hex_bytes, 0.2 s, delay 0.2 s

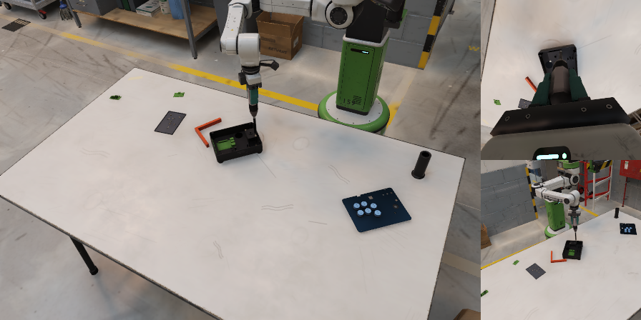R -34 886 1161, -2 100 0, 27 0 -96, 33. Base. Camera 1897, -7 73 68, 100 9 0

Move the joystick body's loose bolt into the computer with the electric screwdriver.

7FE7FC812800800800FFF800800800
